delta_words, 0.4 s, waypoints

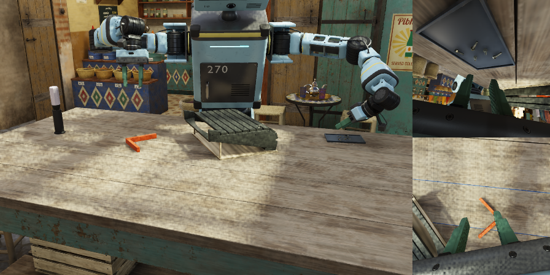R -272 243 1363, 0 97 -26, -100 0 1, 44. L 548 440 1454, -55 65 52, -75 -10 -66, 30. Base. Camera 498, 0 32 95, 100 1 0

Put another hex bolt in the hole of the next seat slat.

R right 0 L right 15 down 14 away 9 tipaway 5 ccw 6 tipright 4
